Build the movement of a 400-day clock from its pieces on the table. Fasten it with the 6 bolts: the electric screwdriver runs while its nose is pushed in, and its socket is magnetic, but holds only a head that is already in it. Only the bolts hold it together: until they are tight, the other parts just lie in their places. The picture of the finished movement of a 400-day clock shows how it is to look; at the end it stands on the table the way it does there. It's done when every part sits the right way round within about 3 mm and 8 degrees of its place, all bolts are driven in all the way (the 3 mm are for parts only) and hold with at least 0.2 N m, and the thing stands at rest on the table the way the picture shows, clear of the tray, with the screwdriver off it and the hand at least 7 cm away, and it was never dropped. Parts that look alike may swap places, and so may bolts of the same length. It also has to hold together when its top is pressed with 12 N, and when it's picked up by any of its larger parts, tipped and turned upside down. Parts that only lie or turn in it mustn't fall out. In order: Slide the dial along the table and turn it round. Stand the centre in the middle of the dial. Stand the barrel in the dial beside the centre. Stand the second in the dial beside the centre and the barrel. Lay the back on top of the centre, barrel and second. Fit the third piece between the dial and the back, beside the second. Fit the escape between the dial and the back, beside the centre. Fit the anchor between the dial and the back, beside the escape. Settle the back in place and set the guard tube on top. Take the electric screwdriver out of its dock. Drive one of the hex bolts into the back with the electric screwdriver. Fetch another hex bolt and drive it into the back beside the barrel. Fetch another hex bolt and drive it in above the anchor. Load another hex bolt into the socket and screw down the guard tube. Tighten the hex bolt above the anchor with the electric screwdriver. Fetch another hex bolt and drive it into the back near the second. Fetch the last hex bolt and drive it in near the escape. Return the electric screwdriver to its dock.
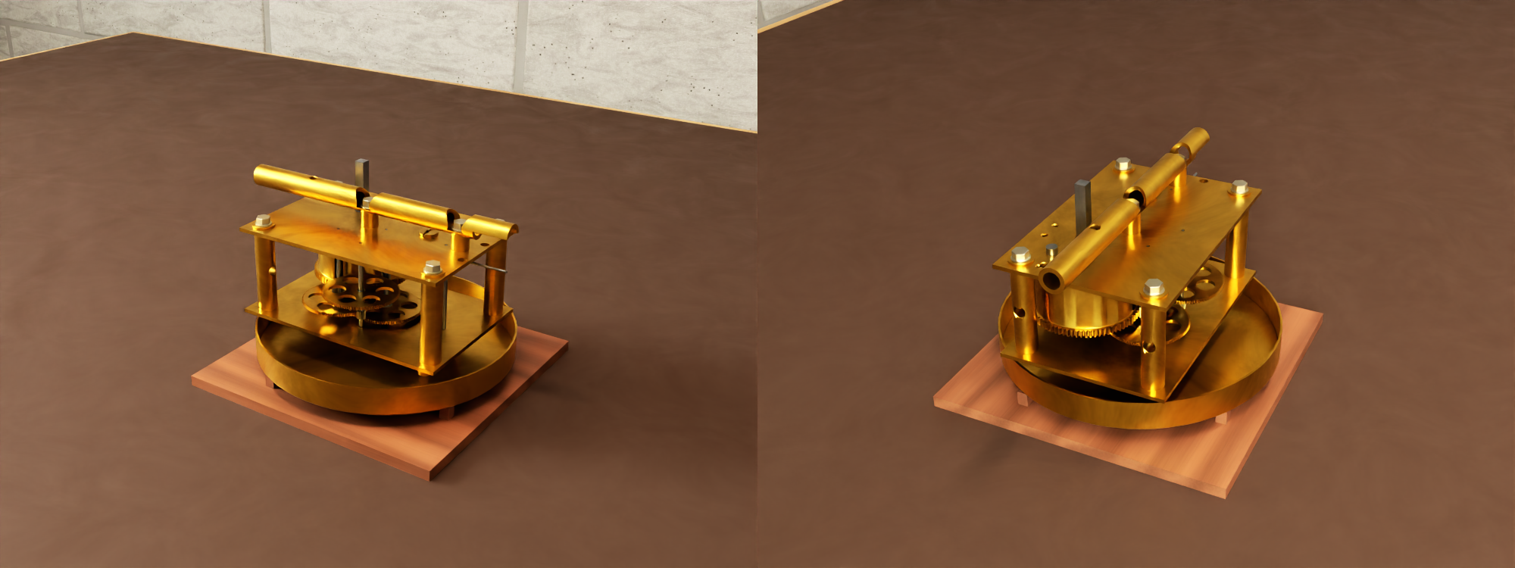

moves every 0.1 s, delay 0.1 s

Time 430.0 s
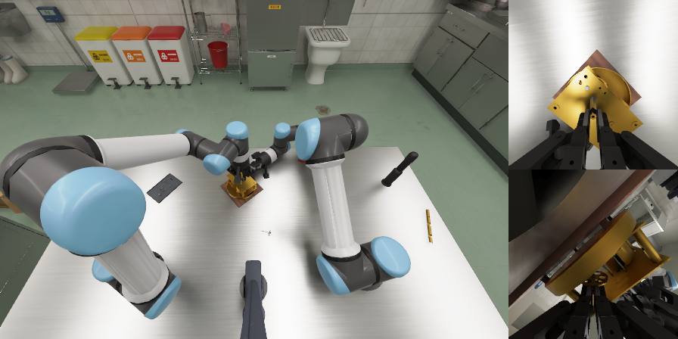C553 R487699390424501435548433443001 L488690378501600500400501510009

hold
hold
R501501499
R502501498500500501500
hold
R502501498500500500500
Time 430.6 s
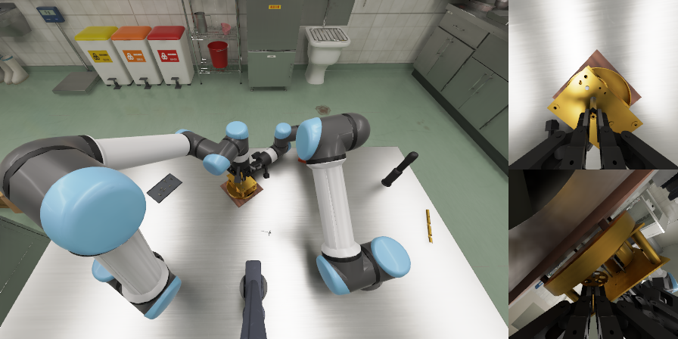C553 R487699390424502435548434442001 L488690378501600500400501510009

R501500499501501499500
hold
hold
hold
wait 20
R501500499502500503500
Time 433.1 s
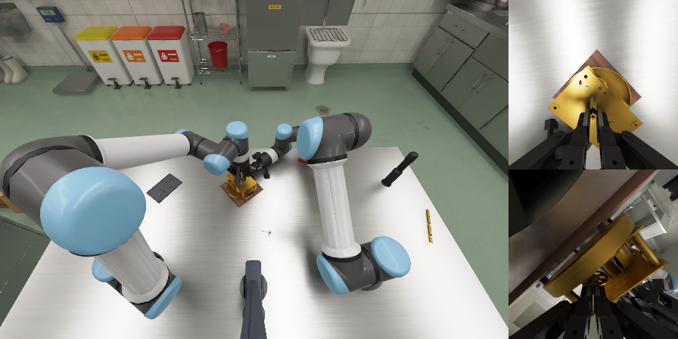C553 R488699389423502436547434441001 L488690378501600500401501510009

R501499499505500506500
R502499498506500507500
R502499498507499508500
R502499498508499508500
R502499498508500508500
